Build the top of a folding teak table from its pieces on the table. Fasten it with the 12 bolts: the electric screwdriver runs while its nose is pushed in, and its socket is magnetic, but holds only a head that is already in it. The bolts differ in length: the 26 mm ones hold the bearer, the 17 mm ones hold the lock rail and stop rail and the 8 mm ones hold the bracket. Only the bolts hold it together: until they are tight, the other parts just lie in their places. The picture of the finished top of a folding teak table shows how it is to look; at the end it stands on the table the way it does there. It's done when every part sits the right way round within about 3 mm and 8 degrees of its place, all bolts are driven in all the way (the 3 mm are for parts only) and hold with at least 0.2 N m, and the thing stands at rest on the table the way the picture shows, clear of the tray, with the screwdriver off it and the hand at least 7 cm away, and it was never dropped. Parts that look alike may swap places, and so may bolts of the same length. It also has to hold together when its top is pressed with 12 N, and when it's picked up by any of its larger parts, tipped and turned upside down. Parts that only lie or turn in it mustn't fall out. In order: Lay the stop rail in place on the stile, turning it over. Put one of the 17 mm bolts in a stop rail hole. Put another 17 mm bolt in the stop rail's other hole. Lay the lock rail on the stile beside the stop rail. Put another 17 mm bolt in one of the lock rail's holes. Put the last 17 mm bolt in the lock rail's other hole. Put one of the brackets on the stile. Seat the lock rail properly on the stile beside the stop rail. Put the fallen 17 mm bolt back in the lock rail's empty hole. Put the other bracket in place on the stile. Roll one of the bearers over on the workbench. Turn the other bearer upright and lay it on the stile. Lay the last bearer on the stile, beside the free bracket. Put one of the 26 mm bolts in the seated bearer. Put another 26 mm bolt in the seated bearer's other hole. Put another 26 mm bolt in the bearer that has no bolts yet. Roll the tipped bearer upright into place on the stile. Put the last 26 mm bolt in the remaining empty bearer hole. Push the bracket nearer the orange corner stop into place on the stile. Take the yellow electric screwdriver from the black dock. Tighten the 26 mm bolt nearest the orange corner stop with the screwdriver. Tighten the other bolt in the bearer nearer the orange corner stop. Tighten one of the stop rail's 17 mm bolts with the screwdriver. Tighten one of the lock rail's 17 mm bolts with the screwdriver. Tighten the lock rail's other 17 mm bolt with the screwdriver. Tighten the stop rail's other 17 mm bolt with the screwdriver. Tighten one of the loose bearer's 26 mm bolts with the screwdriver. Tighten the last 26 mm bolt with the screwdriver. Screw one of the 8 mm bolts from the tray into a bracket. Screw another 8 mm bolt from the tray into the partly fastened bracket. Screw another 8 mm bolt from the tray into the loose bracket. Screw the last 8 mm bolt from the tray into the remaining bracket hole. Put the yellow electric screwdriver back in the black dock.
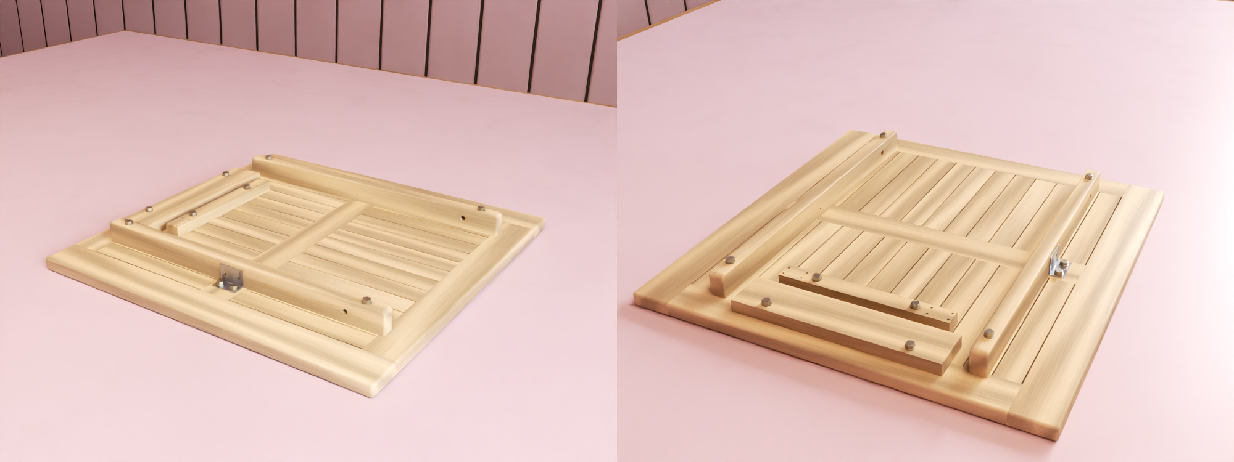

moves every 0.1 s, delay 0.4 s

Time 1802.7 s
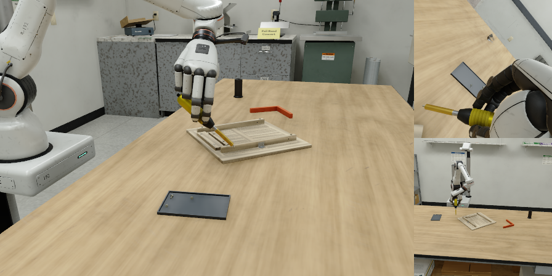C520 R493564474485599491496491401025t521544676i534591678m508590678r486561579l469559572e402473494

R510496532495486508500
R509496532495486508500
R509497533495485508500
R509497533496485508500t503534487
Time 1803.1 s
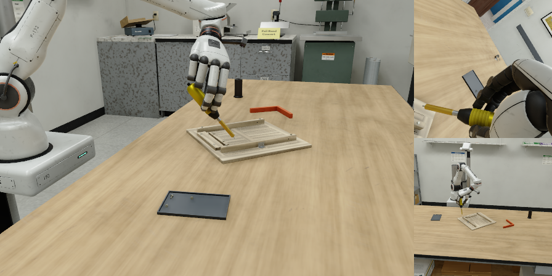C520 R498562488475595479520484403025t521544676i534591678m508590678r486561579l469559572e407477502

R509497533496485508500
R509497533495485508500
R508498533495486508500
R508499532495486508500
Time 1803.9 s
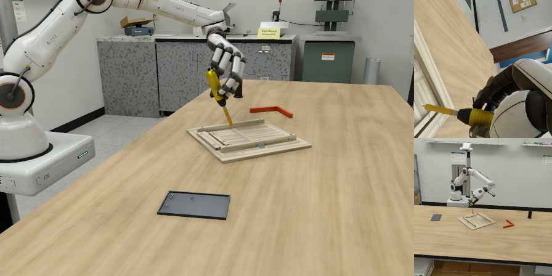C520 R507559517467581451564481426025t521544676i534591678m508590678r486561579l469559572e416489519

R508503534495485508500
R508504532495485508500
R507503528496486507500
R505503524497488506500
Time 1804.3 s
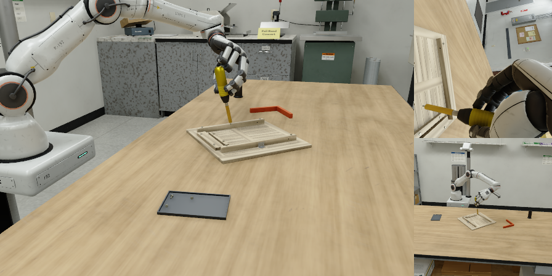C520 R511560530469572438581485443025t521544676i534591678m508590678r486561579l469559572e418497527

R504502518498491504500
R503501512499495502500
R501499505500497501500
hold
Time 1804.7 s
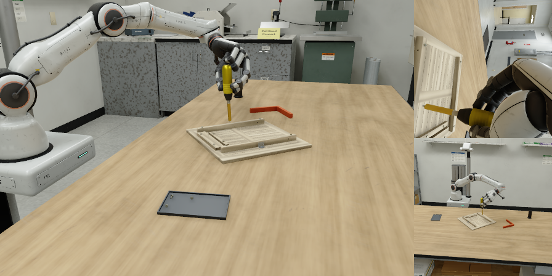C520 R515561544475563426593493463025t521544676i534591678m508590678r486561579l469559572e420507535

R499498499
hold
hold
hold
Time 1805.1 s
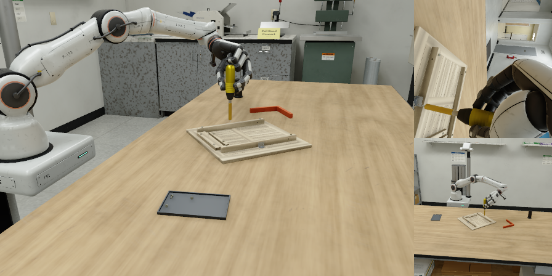C520 R517562550479559422596497472025t521544676i534591678m508590678r486561579l469559572e420511538

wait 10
Rt502534488i497482494
hold
hold
hold
Ri497483494
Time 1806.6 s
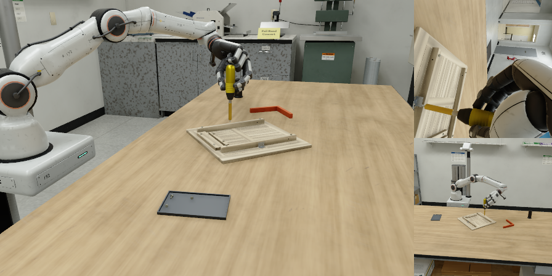C520 R518562550480560422596497472025t521544676i534591678m508590678r486561579l469559572e420510538

Rt503534487
hold
hold
hold
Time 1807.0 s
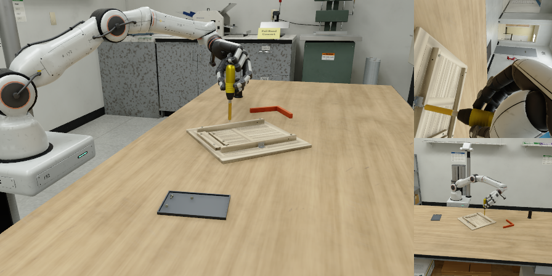C520 R518562550480560422596497472025t520544676i534590678m508590678r486561579l469559572e420510538

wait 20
R498499499t505534487
R497502501
R495505503500499500500
R496507503
R498505500
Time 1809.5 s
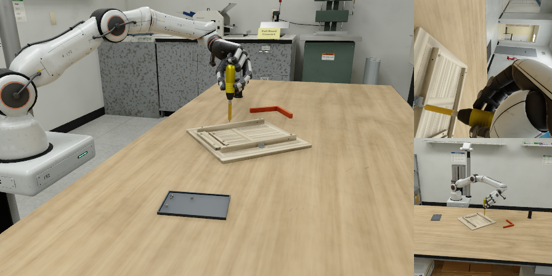C520 R518562550480560422596497472025t520544676i534590678m508590678r486561579l469559572e420510538

R500503498
R500502497
hold
hold
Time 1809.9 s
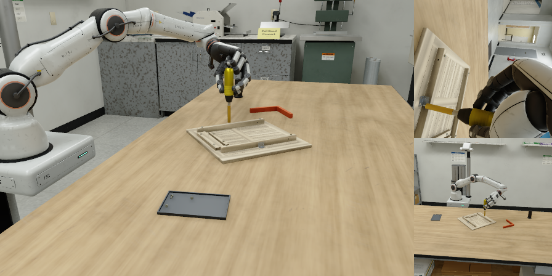C520 R517565551480560422596497473025t521544676i534591678m508590678r486561579l469559572e419510538

hold
hold
hold
hold
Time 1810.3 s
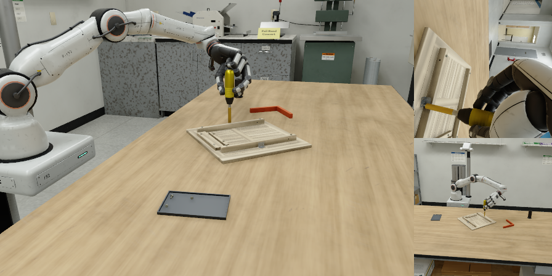C520 R517566550480560422596497473025t521544676i534591678m508590678r486561579l469559572e420510538

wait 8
R498499499
R498500499
R498501499
hold
R498502499
R498502498
R497502498
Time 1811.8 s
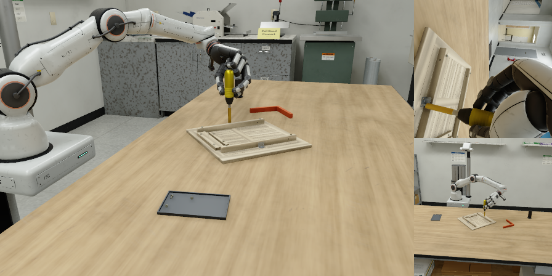C520 R517567550480560422596497473025t521544676i533591678m508590678r486561579l469559572e419510538

R497502497
hold
R498502498i498483495
R499499499
hold
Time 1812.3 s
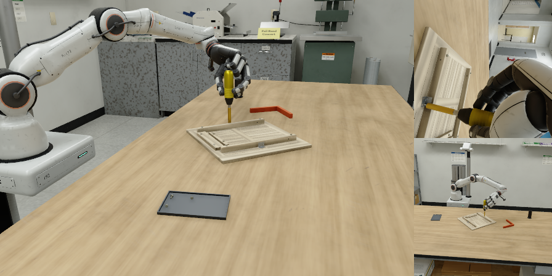C520 R516567550481560422596496473025t521544676i533591678m508589678r486561579l469559572e419509538

hold
hold
hold
hold
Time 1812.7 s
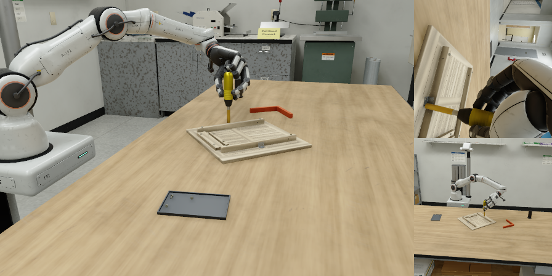C520 R516568550480560422596497473025t521544676i534591678m508590678r486561579l469559572e419509538

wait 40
R499500499
R499502499
R498504500
R498505500
hold
R498503499500500500500
hold
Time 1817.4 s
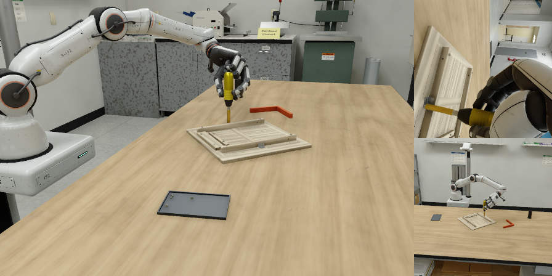C520 R516568550480560422596497473025t521544676i534591678m508590678r486561579l469559572e419509538

R498503499
hold
R498504499
hold
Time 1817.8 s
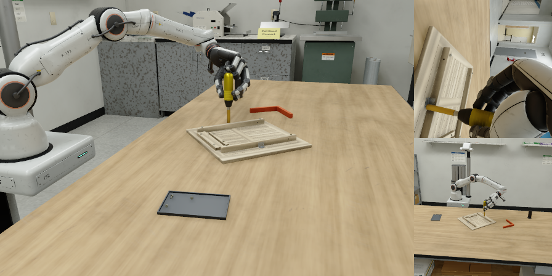C520 R516569550481560422596496473025t521544676i534590678m508590678r486561579l469559572e419509538

hold
hold
hold
R498504499
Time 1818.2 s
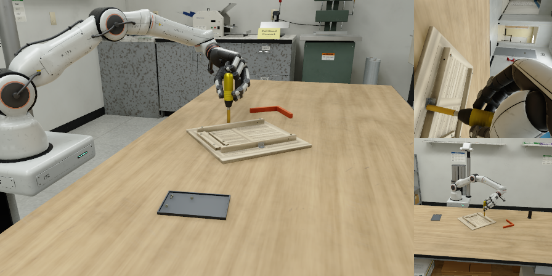C520 R516569550481560422596496473025t520544676i534590678m508589678r486561579l469559572e419509538

hold
Rt506534487
hold
hold
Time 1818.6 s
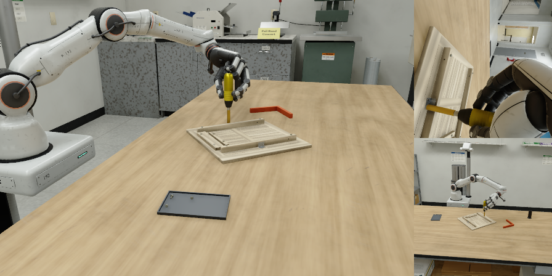C520 R516569550481560422596496473025t520544676i534590678m508589678r486561579l469559572e419509538

hold
hold
hold
hold
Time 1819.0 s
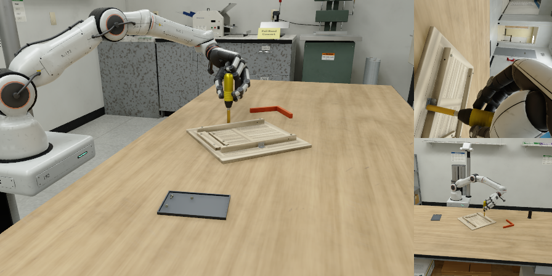C520 R516570550481560422596496474025t521544676i534590678m508589678r486561579l469559572e419510538

R498503498
R498504498
hold
hold
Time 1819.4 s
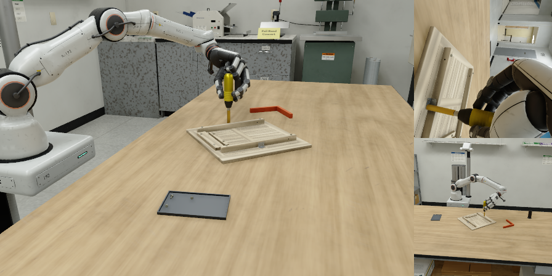C520 R516570550481560422596496474025t521544676i534590678m508589678r486561579l469559572e419510538

R498504499
hold
Rt509537487i498487496m500485494
Ri497485496m500484494
